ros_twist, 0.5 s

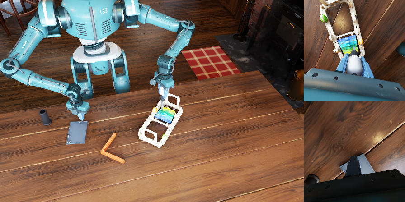R 383 -153 31, 0 0 -100, 50 86 0, 0. L 448 294 179, 0 0 -100, -95 -31 0, 34. Base. Camera 1309 -23 1074, -66 20 -72, 26 96 2

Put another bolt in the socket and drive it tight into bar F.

right_twist: {linear: {x: 0.000, y: 0.000, z: 0.000}, angular: {x: 0.00, y: 0.00, z: 0.00}}
right_gripper: {position: 0.000}
left_twist: {linear: {x: 0.001, y: 0.002, z: -0.016}, angular: {x: 0.00, y: 0.00, z: 0.00}}
left_gripper: {position: 0.000}
cmd_vel: {linear: {x: 0.000, y: 0.000}, angular: {z: 0.000}}
